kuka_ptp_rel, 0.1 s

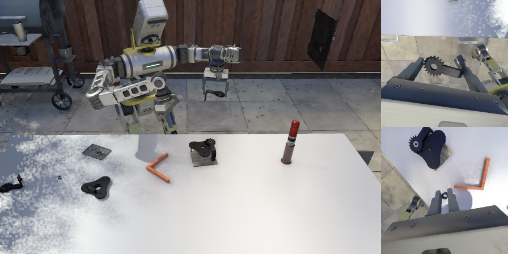R joints 88 30 -70 90 -97 96 22, 510 -95 927, 19 15 -97, 60 -80 0, 15. L joints 98 40 -72 97 -81 112 18, 439 182 975, -1 0 -100, -65 -76 0, 97. Torso joints 281. Base. Camera 1497 -578 1685, -70 41 -58, 50 86 1

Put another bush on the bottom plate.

R: PTP_REL {A1 0.06, A2 -4.00, A3 -0.85, A4 -5.34, A5 -1.07, A6 -1.35, A7 -1.81}
R: GRIP(0.0)
L: GRIP(87.4)
